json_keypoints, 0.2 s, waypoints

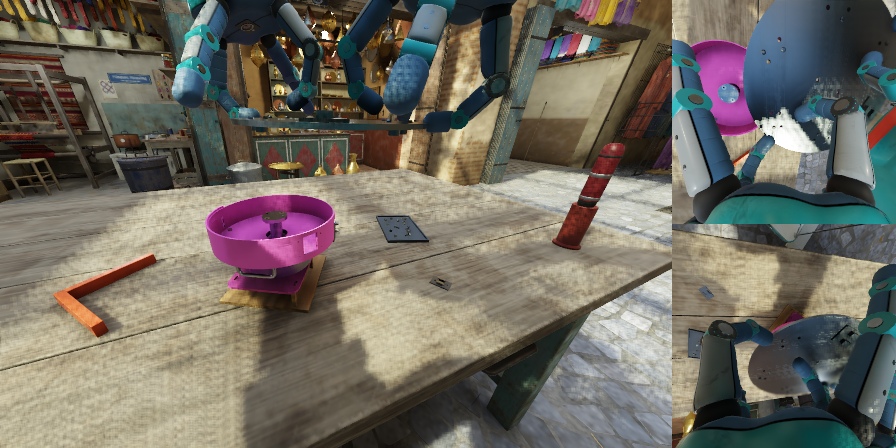R 376 -15 257, 4 25 -97, 15 96 25, 34, tips 0 -24 112, 96 0 108, 0 23 111, -90 0 114. L 409 103 261, -4 -25 -97, -15 -96 25, 34, tips 0 24 111, 96 0 108, 0 -24 111, -96 0 108. Base. Head 7 25. Camera 168 11 258, 90 11 -42, 13 -99 0
{"right": {"points": [371.5, -45.5, 372.9, 371.9, -40.9, 250.0, 380.0, 10.3, 263.6], "thumb": [0.0, -23.9, 111.6], "index": [95.8, 0.0, 108.3], "middle": [0.0, 23.1, 110.7], "ring": [-90.3, 0.0, 113.6]}, "left": {"points": [414.0, 133.1, 377.4, 404.9, 77.2, 268.2, 412.9, 129.0, 254.5], "thumb": [0.0, 23.6, 111.4], "index": [96.2, 0.0, 108.3], "middle": [0.0, -24.0, 111.1], "ring": [-96.2, 0.0, 108.3]}, "base": [0.0, 0.0, 0.000], "head": [0.127, 0.436]}

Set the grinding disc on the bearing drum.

{"right": {"points": [373.8, -29.0, 374.5, 375.5, -17.4, 253.5, 380.2, 19.9, 263.4], "thumb": [0.0, -14.5, 106.0], "index": [95.9, 0.0, 108.3], "middle": [0.0, 23.3, 110.9], "ring": [-94.2, 0.0, 110.1]}, "left": {"points": [410.2, 144.4, 378.7, 403.8, 94.5, 268.0, 408.4, 132.1, 257.7], "thumb": [0.0, 23.5, 111.1], "index": [96.5, 0.0, 108.1], "middle": [0.0, -10.7, 103.3], "ring": [-96.5, 0.0, 108.1]}, "base": [2.6, -3.3, 0.065]}
